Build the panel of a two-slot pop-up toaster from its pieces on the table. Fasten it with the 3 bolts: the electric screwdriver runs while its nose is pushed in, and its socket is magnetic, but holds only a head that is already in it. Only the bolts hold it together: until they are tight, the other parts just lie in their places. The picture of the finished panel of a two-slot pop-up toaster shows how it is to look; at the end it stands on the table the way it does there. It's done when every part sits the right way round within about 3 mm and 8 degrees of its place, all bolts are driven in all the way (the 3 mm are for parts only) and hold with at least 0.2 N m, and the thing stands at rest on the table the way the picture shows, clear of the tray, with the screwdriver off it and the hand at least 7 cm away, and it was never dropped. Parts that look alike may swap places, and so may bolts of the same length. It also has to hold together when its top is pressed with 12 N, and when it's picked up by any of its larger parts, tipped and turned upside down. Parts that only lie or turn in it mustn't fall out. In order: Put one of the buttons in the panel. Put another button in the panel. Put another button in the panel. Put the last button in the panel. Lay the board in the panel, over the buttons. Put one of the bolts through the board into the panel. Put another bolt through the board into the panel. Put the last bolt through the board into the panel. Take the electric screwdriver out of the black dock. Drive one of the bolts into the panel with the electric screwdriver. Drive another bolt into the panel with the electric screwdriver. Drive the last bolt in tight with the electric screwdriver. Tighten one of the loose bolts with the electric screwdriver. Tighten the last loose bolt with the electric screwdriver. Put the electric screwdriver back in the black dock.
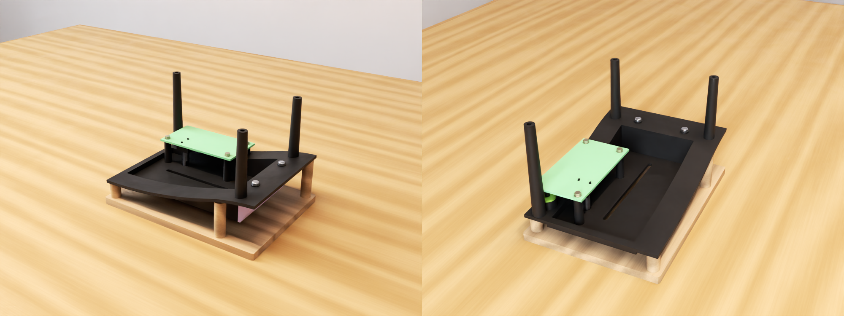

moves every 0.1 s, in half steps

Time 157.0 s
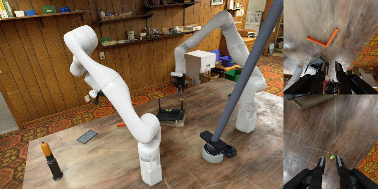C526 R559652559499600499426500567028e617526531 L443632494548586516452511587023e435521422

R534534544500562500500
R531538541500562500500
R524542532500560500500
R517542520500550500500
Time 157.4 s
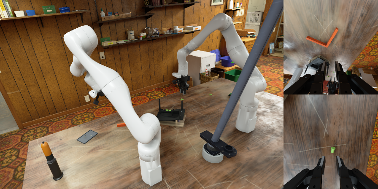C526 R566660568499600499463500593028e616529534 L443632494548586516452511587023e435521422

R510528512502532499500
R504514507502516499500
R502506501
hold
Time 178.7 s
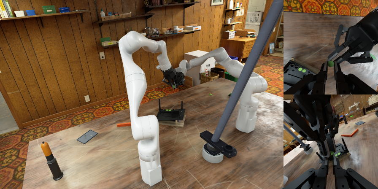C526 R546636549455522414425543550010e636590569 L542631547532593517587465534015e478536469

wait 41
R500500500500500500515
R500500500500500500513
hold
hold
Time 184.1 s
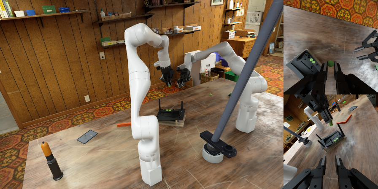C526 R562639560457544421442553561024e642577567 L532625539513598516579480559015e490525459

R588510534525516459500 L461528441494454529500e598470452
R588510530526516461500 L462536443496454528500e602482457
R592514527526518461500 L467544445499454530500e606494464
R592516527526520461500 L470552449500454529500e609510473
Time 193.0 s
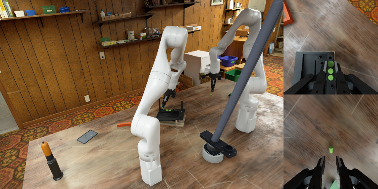C526 R630664579499600501537500593029e655526531 L521657521470595510534501594015e530531454

L490508503
L490508503
L492510502
L496510501
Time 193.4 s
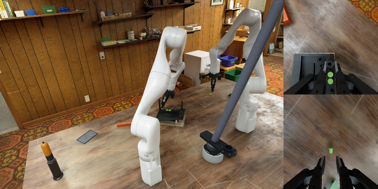C526 R630664579499600501537500593029e655526531 L519659521470595510534501594015e529532456

L498512499
L500510500
L500510500
L500512500
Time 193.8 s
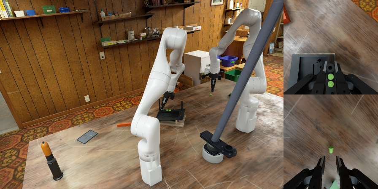C526 R630664579499600501537500593029e655526531 L519662521470595510534501594015e529533457

L500512500
L500512500
L501508502
L501506502
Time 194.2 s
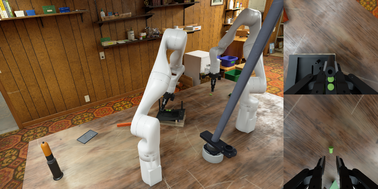C526 R630664579499600501537500593029e655526531 L519664521470595510534501594015e530535458

hold
hold
L500500500
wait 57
L500500500500500500514
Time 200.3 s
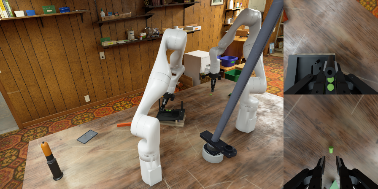C526 R630664579499600501537500593029e655526531 L519664521470595510534501594015e530535458

L500500500500500500508
hold
hold
R500504500 L500498500
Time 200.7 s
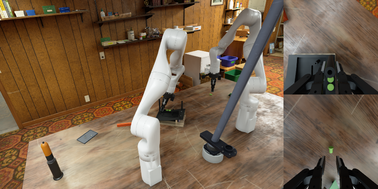C526 R630664579499600501537500593029e655526531 L519664521470595510534501594023e530535458

R500510500 L502492499
R500522500 L506480498
R500536500 L514464498e504486480
R502540499 L513460496
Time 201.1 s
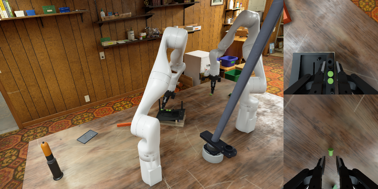C526 R630670579499600501537500593029e655528534 L521659521470595510534501594023e530533456

R502534499500498500500 L510470497
R502520501 L501486498
R500512500 L504496499
R500506500
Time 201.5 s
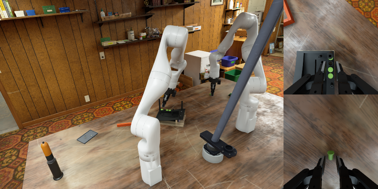C526 R630674579499600501536500593029e655531537 L521656521470595510534501594023e530531454

hold
L500500500
hold
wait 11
R500500500500500500472
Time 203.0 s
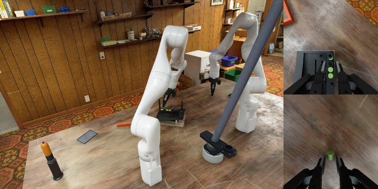C526 R630674579499600501536500593029e655531537 L521656521470595510534501594023e530531454

hold
hold
hold
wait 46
R500498500 L500498500
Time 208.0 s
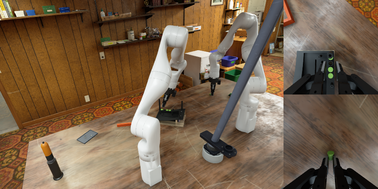C526 R630674579499600501536500593010e655531537 L521656521470595510534501594023e530531454

R500494500 L500492500499500496500
R498482499 L501482504498502488500
R491460497496498501500 L501458510496506474500
R481440491493496504500 L500436515494508460500
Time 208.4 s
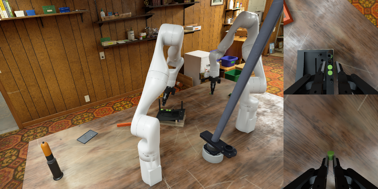C526 R629670578499600500536500593010e655529535 L522652521479597509536499593023e523527453

R466432485490492507500 L502424527494508454500
R449434478486488510500 L505428532494510452500
R433440472483486513500 L508430541493512448500
R419446468482486516500 L508428554494510445500
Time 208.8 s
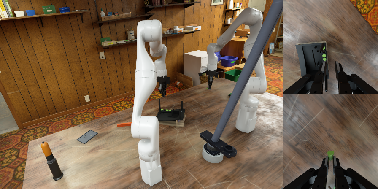C526 R619656574492599492528510595010e657525530 L523637528512599505541490591023e499522455

R410454465482486516500 L511432564495510443500e402536548
R405456464482486516500 L514436567495512441500
R403460462482486516500 L519444570495512441500
R401462463482486518500 L528452571497510442500
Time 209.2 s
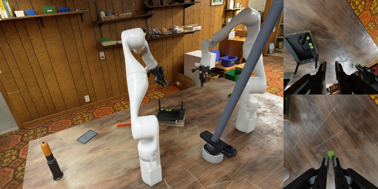C526 R600646567482596479517524596010e654526531 L526623541550587499542476588023e480533467

R399464464482486518500 L540468563498508444500
R402464465482486518500 L547486551499508448500
R400466466485486519500e483528534 L541500532499506461500
R398466466485486519500 L528502517499502475500
